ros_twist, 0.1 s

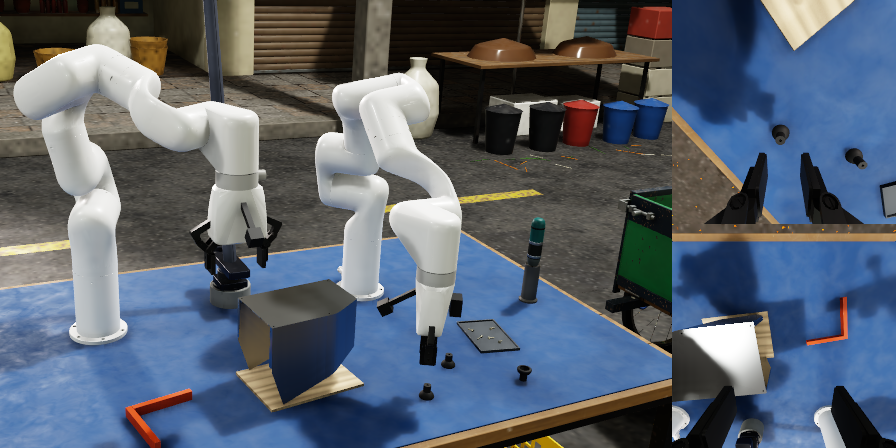R 442 -139 295, 1 0 -100, 0 -100 0, 89. L 556 223 108, -1 0 -100, -86 52 1, 34. Camera 1766 -601 882, -84 42 -34, 43 90 5

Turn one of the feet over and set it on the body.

right_twist: {linear: {x: 0.000, y: -0.001, z: 0.000}, angular: {x: 0.00, y: 0.00, z: 0.00}}
right_gripper: {position: 0.089}
left_twist: {linear: {x: 0.000, y: -0.002, z: -0.067}, angular: {x: 0.00, y: 0.00, z: 0.00}}
left_gripper: {position: 0.034}
